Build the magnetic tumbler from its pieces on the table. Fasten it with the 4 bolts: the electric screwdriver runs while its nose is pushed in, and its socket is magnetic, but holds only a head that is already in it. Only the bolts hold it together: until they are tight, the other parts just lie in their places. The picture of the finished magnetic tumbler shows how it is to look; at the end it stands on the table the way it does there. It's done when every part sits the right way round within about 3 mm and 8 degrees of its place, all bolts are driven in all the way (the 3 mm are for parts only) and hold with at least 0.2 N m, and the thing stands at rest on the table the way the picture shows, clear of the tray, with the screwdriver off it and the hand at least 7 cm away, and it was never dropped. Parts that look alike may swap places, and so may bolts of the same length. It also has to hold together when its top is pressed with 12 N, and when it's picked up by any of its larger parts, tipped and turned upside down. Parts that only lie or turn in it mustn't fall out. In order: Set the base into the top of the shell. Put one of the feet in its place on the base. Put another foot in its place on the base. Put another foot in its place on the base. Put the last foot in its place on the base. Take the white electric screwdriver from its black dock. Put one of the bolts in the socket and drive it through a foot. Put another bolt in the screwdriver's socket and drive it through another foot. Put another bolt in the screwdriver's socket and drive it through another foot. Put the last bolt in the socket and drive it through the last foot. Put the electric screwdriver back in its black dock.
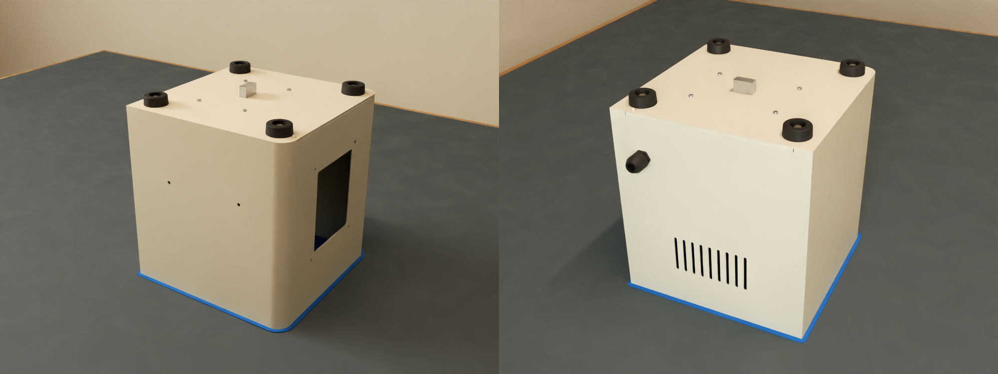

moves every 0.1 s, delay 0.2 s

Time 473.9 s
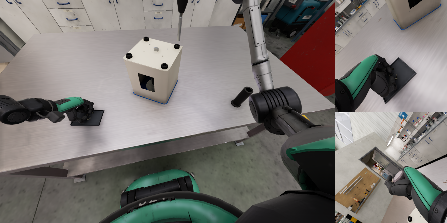C557 R498504363408494461462488592000t536565602i520536571m505535571r491531569l479528567e581562298 L420609310508600498477500403004t518467606i518439608m506456574r490460566l479462559e376537213

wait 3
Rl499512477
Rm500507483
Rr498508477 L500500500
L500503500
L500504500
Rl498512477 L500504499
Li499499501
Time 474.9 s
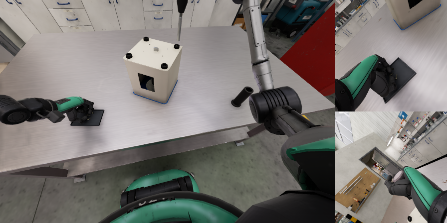C557 R498504363408494461462488592000t536565602i520536571m506535571r491531569l479528568e580562299 L420609310508600498477500403004t518467606i519440607m506456574r490460566l479462559e376537213

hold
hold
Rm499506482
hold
